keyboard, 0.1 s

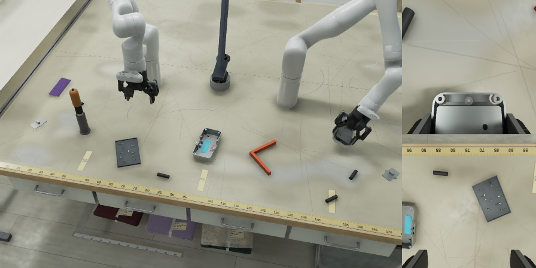R -236 1027 1169, 0 100 0, -98 0 21, 85. L 577 1259 1192, -47 86 -20, -85 -37 39, 74. Camera 1328, -1 72 69, 100 1 0

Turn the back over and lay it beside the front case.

L> a21 r3 s6 i3 q3 j2 x14
